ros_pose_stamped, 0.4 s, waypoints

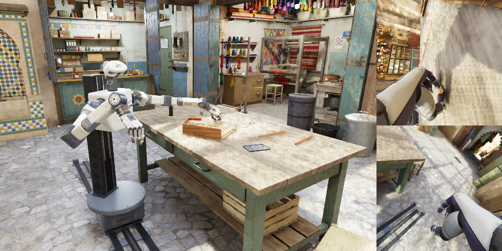R 561 -460 183, 0 0 -100, 97 -26 0, 21, tips 15 22 125, 15 72 125, 7 43 75, -10 40 66, -21 39 59. L 602 715 3, 2 58 -81, -100 3 0, 5, tips 18 -32 107, 18 -60 108, 7 -44 64, -10 -42 57, -22 -41 52. Base. Camera 1271 -1443 609, -39 88 -28, 92 40 -1
right_pose: {position: {x: 0.5608, y: -0.4599, z: 0.1830}, orientation: {x: 0.794, y: 0.608, z: 0.002, w: 0.001}}
right_gripper: {position: 0.0208}
right_thumb: {thumb_x: 0.0147, thumb_y: 0.0220, thumb_z: 0.1246}
right_index: {index_x: 0.0148, index_y: 0.0722, index_z: 0.1253}
right_middle: {middle_x: 0.0067, middle_y: 0.0434, middle_z: 0.0746}
right_ring: {ring_x: -0.0099, ring_y: 0.0400, ring_z: 0.0663}
right_little: {little_x: -0.0210, little_y: 0.0388, little_z: 0.0594}
left_pose: {position: {x: 0.6015, y: 0.7149, z: 0.0030}, orientation: {x: -0.663, y: 0.684, z: 0.212, w: 0.219}}
left_gripper: {position: 0.0052}
left_thumb: {thumb_x: 0.0175, thumb_y: -0.0320, thumb_z: 0.1065}
left_index: {index_x: 0.0184, index_y: -0.0601, index_z: 0.1079}
left_middle: {middle_x: 0.0067, middle_y: -0.0443, middle_z: 0.0642}
left_ring: {ring_x: -0.0098, ring_y: -0.0421, ring_z: 0.0571}
left_little: {little_x: -0.0216, little_y: -0.0409, little_z: 0.0521}
base: {forward: 0.0000, left: 0.0000, turn_left: 0.000}

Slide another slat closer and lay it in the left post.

right_pose: {position: {x: 0.5609, y: -0.4601, z: 0.1826}, orientation: {x: 0.794, y: 0.608, z: 0.003, w: 0.000}}
right_gripper: {position: 0.0207}
right_thumb: {thumb_x: 0.0148, thumb_y: 0.0219, thumb_z: 0.1246}
right_index: {index_x: 0.0148, index_y: 0.0721, index_z: 0.1253}
right_middle: {middle_x: 0.0066, middle_y: 0.0434, middle_z: 0.0747}
right_ring: {ring_x: -0.0099, ring_y: 0.0401, ring_z: 0.0666}
right_little: {little_x: -0.0210, little_y: 0.0389, little_z: 0.0593}
left_pose: {position: {x: 0.5983, y: 0.6503, z: 0.0031}, orientation: {x: -0.663, y: 0.684, z: 0.212, w: 0.217}}
left_gripper: {position: 0.0000}
left_thumb: {thumb_x: 0.0182, thumb_y: -0.0346, thumb_z: 0.1046}
left_index: {index_x: 0.0191, index_y: -0.0561, index_z: 0.1060}
left_middle: {middle_x: 0.0067, middle_y: -0.0443, middle_z: 0.0646}
left_ring: {ring_x: -0.0099, ring_y: -0.0422, ring_z: 0.0568}
left_little: {little_x: -0.0209, little_y: -0.0400, little_z: 0.0528}
